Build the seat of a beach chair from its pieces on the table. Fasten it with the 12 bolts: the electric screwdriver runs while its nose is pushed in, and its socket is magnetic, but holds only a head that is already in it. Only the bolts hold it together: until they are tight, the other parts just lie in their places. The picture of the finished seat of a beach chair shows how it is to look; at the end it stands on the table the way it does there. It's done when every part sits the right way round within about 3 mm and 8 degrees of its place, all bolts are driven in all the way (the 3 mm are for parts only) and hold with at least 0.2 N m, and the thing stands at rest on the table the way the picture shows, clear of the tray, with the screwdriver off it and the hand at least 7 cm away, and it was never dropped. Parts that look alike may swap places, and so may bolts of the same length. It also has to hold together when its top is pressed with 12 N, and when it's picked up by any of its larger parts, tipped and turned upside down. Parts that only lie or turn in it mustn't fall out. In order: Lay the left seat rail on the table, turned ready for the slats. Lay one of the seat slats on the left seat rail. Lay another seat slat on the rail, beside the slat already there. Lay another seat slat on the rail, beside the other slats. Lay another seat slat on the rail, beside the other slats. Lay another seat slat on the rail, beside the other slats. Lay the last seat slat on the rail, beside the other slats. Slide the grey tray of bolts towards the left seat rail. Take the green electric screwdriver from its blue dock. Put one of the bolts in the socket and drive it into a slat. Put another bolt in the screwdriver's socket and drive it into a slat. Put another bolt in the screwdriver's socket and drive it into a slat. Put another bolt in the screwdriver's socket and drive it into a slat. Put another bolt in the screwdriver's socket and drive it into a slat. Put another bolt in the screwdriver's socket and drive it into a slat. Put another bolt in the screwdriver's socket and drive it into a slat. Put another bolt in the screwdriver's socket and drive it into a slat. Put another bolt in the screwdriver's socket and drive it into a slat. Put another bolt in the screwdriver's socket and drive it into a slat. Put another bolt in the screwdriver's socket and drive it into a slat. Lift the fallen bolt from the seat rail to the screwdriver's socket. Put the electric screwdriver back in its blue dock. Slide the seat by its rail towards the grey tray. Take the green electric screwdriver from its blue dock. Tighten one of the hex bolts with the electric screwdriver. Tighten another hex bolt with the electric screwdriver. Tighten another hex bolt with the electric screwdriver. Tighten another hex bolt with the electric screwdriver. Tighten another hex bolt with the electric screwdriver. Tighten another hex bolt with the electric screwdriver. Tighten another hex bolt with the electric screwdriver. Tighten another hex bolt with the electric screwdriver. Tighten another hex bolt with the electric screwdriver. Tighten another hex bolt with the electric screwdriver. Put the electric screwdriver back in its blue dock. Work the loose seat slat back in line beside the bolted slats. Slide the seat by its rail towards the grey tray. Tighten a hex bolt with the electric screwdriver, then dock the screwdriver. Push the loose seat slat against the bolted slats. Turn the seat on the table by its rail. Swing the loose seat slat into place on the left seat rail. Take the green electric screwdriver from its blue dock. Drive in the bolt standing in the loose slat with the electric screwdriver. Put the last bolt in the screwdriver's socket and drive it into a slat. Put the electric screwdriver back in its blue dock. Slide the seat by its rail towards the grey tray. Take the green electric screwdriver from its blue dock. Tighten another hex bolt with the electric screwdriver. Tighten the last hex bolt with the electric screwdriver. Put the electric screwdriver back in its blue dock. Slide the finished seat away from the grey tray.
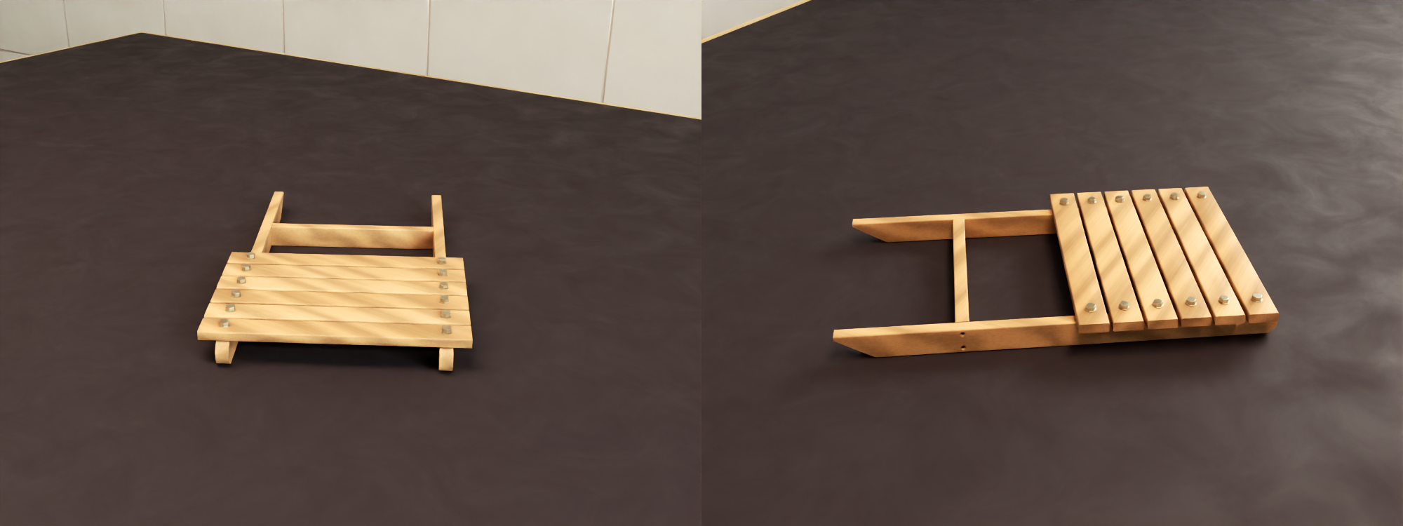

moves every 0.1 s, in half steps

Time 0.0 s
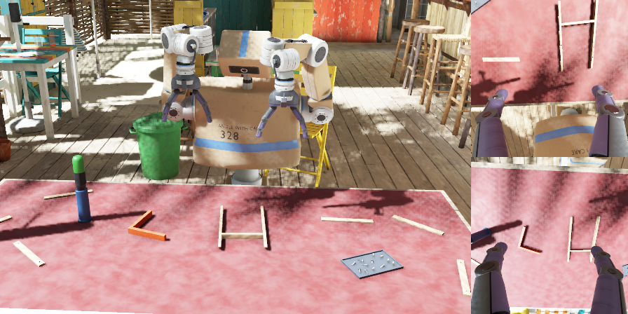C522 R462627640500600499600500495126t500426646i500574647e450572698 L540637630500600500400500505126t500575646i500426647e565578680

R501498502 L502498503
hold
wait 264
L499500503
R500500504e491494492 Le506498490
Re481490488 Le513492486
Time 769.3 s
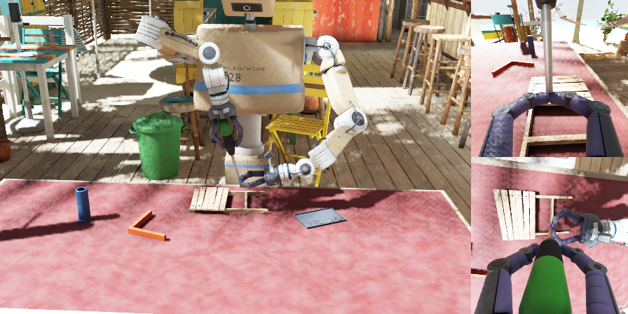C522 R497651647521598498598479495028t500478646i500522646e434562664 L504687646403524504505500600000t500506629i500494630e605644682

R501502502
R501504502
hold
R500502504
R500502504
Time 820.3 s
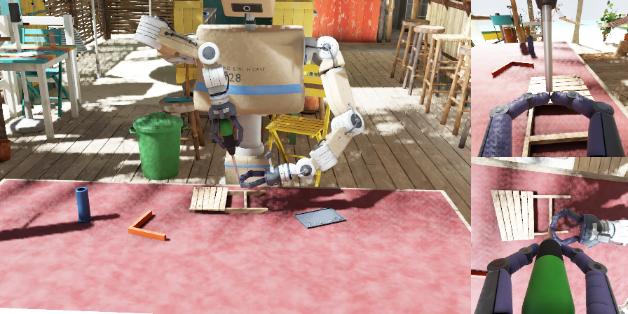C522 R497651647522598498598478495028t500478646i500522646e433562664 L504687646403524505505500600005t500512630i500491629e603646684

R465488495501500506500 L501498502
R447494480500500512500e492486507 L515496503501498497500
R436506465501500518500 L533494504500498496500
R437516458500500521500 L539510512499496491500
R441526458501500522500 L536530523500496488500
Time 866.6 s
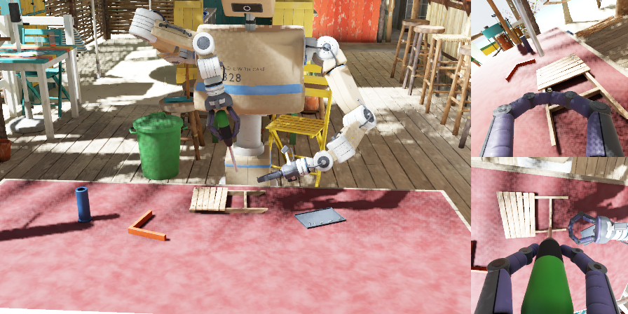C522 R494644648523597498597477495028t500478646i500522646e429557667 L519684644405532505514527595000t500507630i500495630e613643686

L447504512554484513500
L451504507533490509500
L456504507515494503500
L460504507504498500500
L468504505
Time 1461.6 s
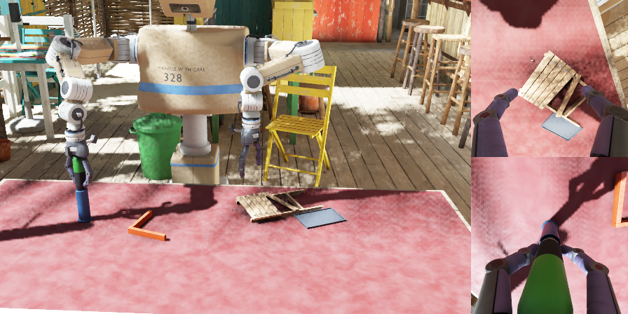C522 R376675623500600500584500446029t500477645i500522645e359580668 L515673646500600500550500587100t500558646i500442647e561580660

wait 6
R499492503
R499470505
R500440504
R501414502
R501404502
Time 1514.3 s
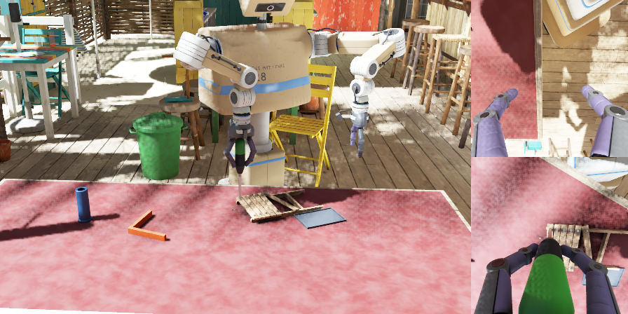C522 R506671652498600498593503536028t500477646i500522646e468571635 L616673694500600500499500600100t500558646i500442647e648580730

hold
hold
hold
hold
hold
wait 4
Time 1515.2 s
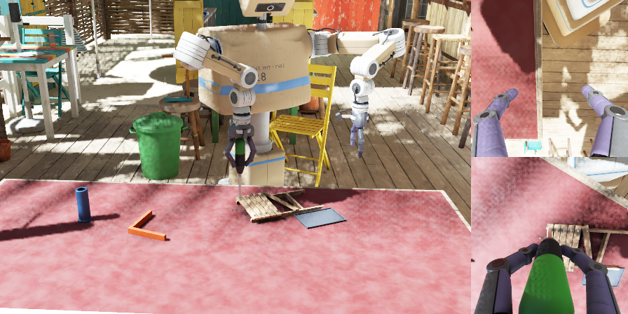C522 R506671652498600498593503536028t500477646i500522646e468571635 L616673694500600500499500600100t500558646i500442647e648580730

hold
hold
hold
hold
hold
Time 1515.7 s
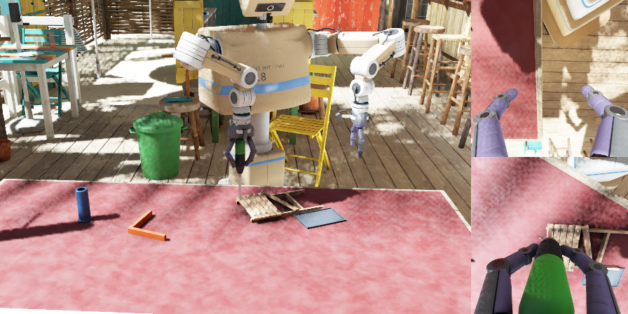C522 R506671652498600498593503536028t500477646i500522646e468571635 L616673694500600500499500600100t500558646i500442647e648580730

hold
hold
hold
hold
hold
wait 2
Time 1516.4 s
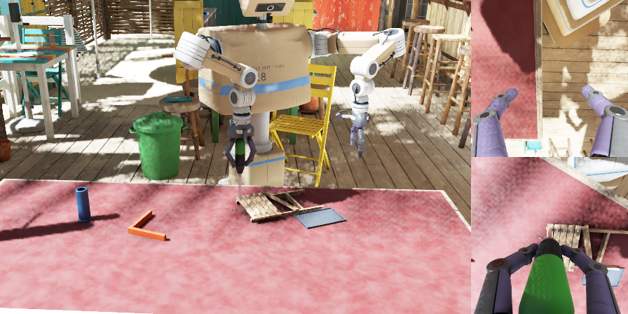C522 R506671652498600498593503536028t500477646i500522646e468571635 L616673694500600500499500600100t500558646i500442647e648580730

hold
hold
hold
hold
hold
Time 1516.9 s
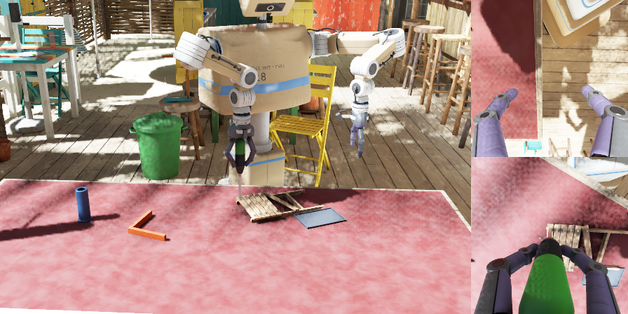C522 R506671652498600498593503536028t500477646i500522646e468571635 L616673694500600500499500600100t500558646i500442647e648580730

hold
hold
hold
hold
hold
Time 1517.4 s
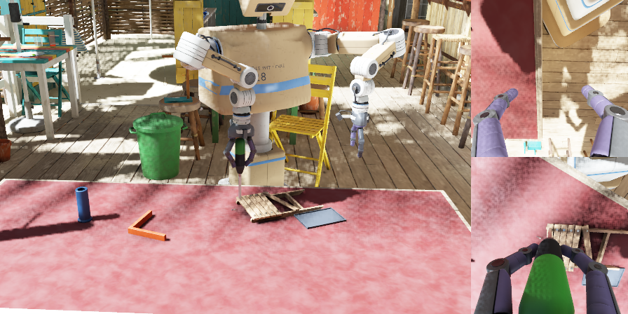C522 R506671652498600498593503536028t500477646i500522646e468571635 L616673694500600500499500600100t500558646i500442647e648580730

hold
hold
hold
hold
hold
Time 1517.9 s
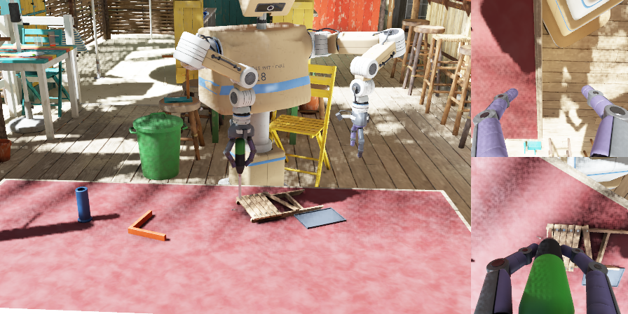C522 R506671652498600498593503536028t500477646i500522646e468571635 L616673694500600500499500600100t500558646i500442647e648580730

hold
hold
hold
hold
hold
hold
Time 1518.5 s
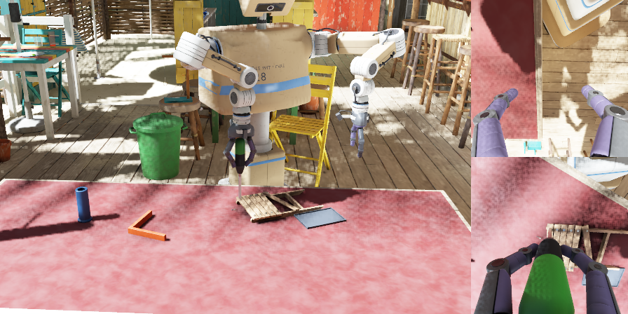C522 R506671652498600498593503536028t500477646i500522646e468571635 L616673694500600500499500600100t500558646i500442647e648580730

hold
hold
hold
hold
hold
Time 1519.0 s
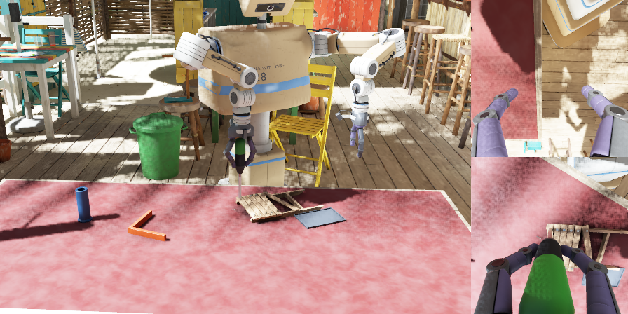C522 R506671652498600498593503536028t500477646i500522646e468571635 L616673694500600500499500600100t500558646i500442647e648580730

hold
hold
hold
hold
hold
hold
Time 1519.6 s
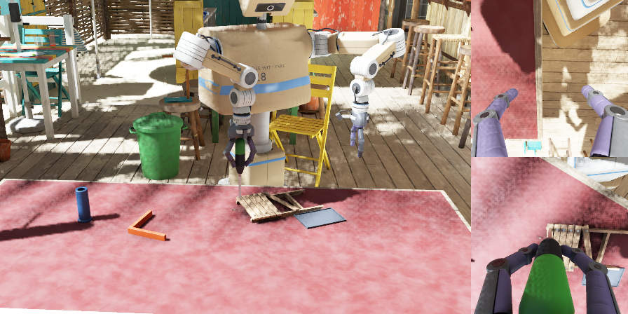C522 R506671652498600498593503536028t500477646i500522646e468571635 L616673694500600500499500600100t500558646i500442647e648580730

hold
hold
hold
R498498501
R494496494506500499500
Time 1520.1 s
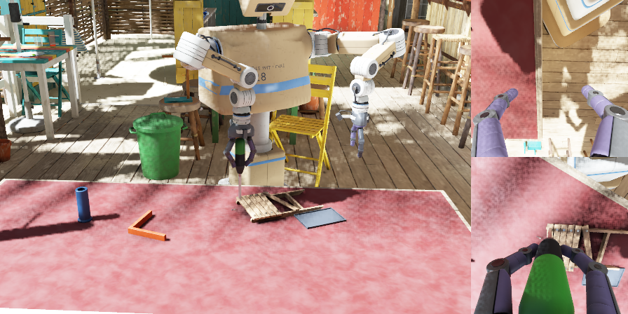C522 R506671652498600498593503536028t500477646i500522646e468571635 L616673694500600500499500600100t500558646i500442647e648580730

R487498477518500492500
R479500464530500485500
R475502457535500484500
R477506456535500484500
R479508459535500484500e460538502
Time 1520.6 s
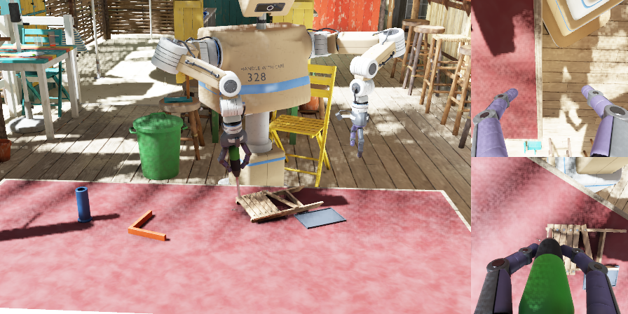C522 R502672644508597523593484534028t500477646i500522646e450576636 L616673694500600500499500600100t500558646i500442647e648580730

R481506467529500486500
R491498484
R499488498503500498500
R502480503
R504474500497500502500
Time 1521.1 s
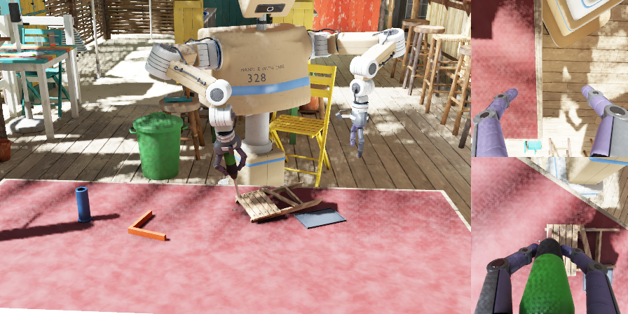C522 R499671640515592535591474531028t500477646i500522646e445579636 L616673694500600500499500600100t500558646i500442647e649580730

R511470491491500505500
R526472478483500510500
R542478462471500517500
R555484452463500519500
R561486449463500519500
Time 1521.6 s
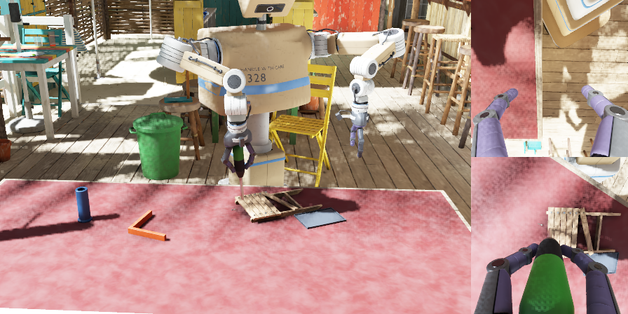C522 R507666631505598517593489535028t500477646i500522646e457573635 L616673694500600500499500600100t500558646i500442647e648580730

R555490452470500515500
R545494458480500509500
R530502469
R517510481
R508512491e523508500
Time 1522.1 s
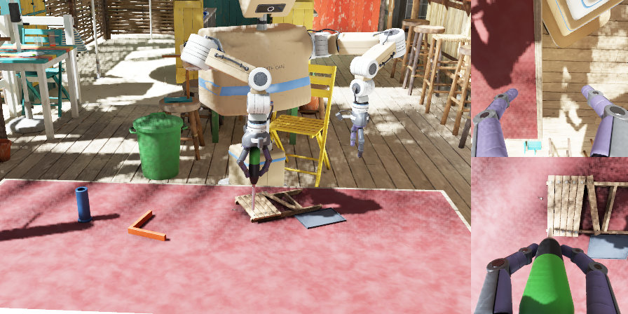C522 R517667621497600503594502535028t500477646i500522646e474573635 L616673694500600500499500600100t500558646i500442647e648580730

hold
R500498500
hold
hold
hold
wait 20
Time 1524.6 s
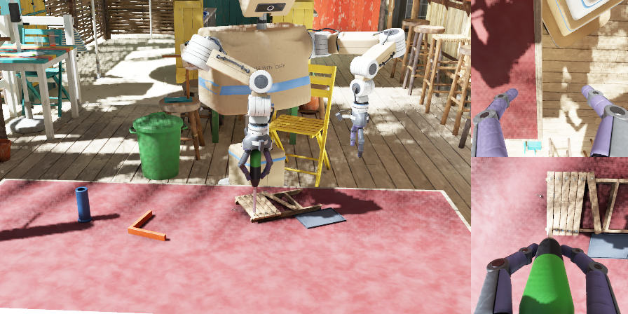C522 R518668620497600503594502535028t500477646i500522646e475573635 L616673694500600500499500600100t500558646i500442647e648580730

R497496499
R499498494
hold
R501498497
R498500501
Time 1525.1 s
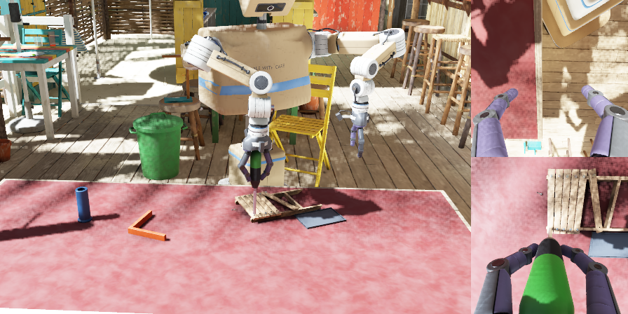C522 R518669619497600503594502535028t500477646i500522646e475573635 L616673694500600500499500600100t500558646i500442647e648580730

hold
R498500504
R499502503
R499504503
R498506501
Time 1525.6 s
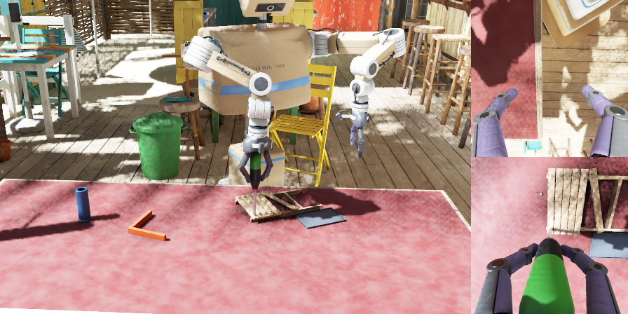C522 R518670619497600503594502535028t500477646i500522646e475574635 L616673694500600500499500600100t500558646i500442647e648580730

R498508501
R498510501
R498508504
R498506504
hold
